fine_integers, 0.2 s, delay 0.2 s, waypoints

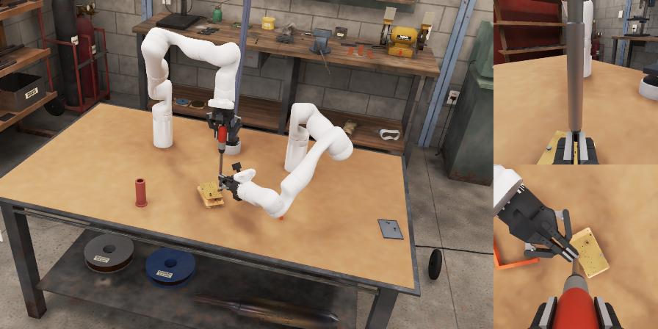R 427 69 314, 0 0 -100, 9 -100 0, 34. L 441 87 124, -63 -75 -22, -77 64 0, 3. Camera 1915 461 1125, -84 -16 -52, -23 97 8
42716,6878,31422,-31368,-1375,37,3434,44132,8672,12368,7771,-16588,6217,290

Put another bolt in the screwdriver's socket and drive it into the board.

42702,6875,31323,-31207,3491,53,41,44136,8649,12439,7756,-16559,6230,198
